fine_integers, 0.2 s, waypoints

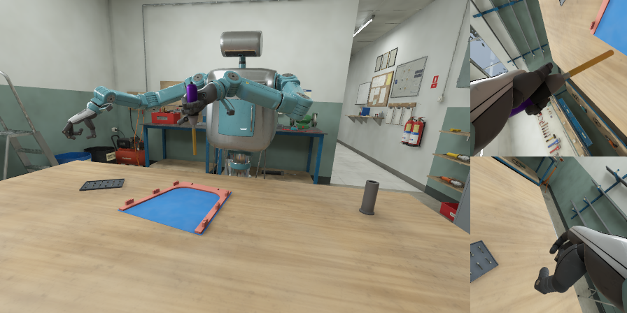R 554 -568 174, 2 -1 -100, 82 -57 2, 21, tips 17 22 107, 17 72 107, 7 43 74. L 673 23 323, 89 24 -40, -23 97 7, 0, tips 65 -96 79, 21 -35 81, 5 -30 67. Base. Camera 1228 334 353, -93 -28 -24, -30 95 4
55416,-56780,17357,27693,14395,168,2112,1652,2169,10669,1662,7226,10738,663,4336,7431,67339,2345,32257,-1905,19777,2167,0,6450,-9602,7936,2086,-3453,8097,537,-2990,6733,0,0,0

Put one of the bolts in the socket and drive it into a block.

55352,-56754,17410,27697,14388,180,2131,1650,2176,10667,1648,7229,10731,664,4337,7443,67248,2386,32356,-1914,19813,2153,46,6459,-9545,8011,2093,-3482,7429,474,-3314,5883,-1322,-2985,-838
